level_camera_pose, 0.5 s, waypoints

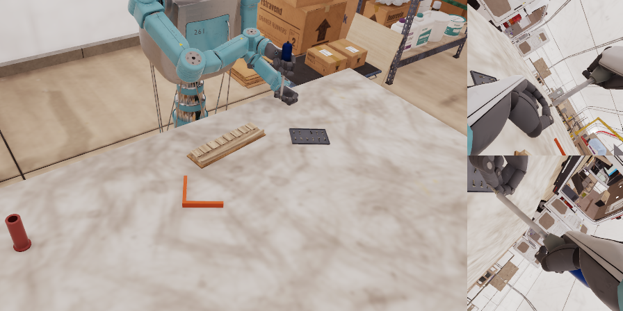R 241 774 1410, 14 5 -99, 99 2 14, 0, tips 36 66 101, 19 34 73, 5 33 72. L 233 923 1465, -57 -24 -78, -81 2 59, 0, tips 18 -40 106, 19 -53 108, 7 -44 70. Base. Camera 1060, 4 64 77, 100 -6 0
R560693603514505401599502514000t500500500i500500500m500500500 L558731616443476422419502559000t500500500i500500500m500500500 B500500500

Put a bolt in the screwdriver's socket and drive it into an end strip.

R560693603514506401599502514000t497505498i502512481m500510483 L558730616t500499499i500501500
